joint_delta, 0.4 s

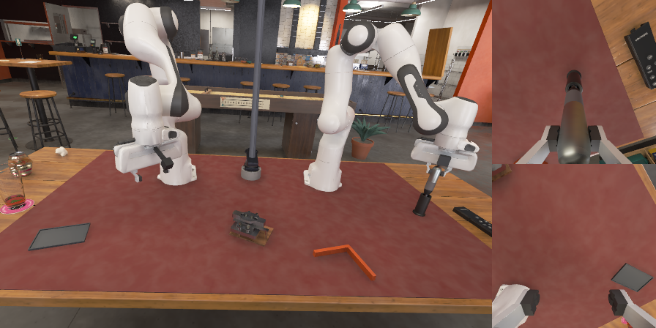R joints 38 -23 -38 157 -20 44 -28, 440 -344 220, 0 0 -100, 71 -71 0, 80. L joints -51 -10 -7 152 -2 38 94, 282 709 199, 0 0 -100, 50 86 0, 32. Camera 1167 -93 597, -91 5 -41, 3 100 6

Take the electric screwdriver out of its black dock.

L499423502456494620504469
